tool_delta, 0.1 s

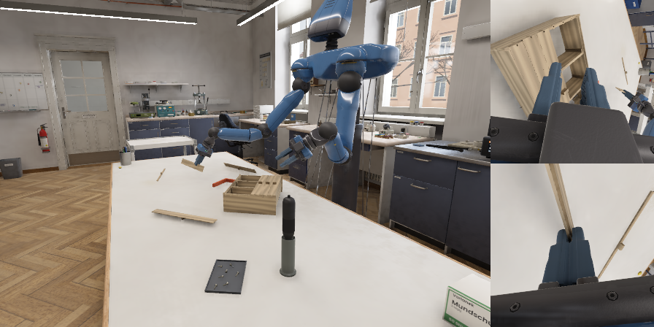R -311 409 1763, -52 85 4, -73 -42 -53, 4. L 143 269 1172, -82 56 12, -43 -75 50, 26. Base. Camera 501, 0 23 97, 100 2 0

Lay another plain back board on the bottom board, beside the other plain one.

R491510477500500500496 L509520484500500500500 B500500500
